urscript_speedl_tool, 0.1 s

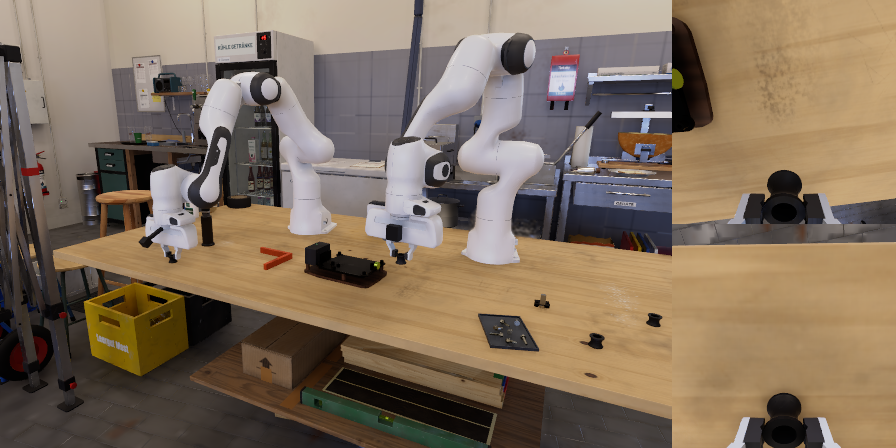R -528 442 1319, 0 100 0, -88 0 48, 27. L 166 340 1027, 0 100 0, 80 0 -60, 27. Camera 1229, 0 25 97, 100 0 0

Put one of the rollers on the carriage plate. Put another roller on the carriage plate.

speedl(in_tool([0.000, -0.001, 0.000, 0.00, 0.00, 0.00]), a=5) # right
rq_move(255) # right
speedl(in_tool([0.141, -0.165, -0.017, 0.02, 0.00, 0.49]), a=5) # left
rq_move(254) # left
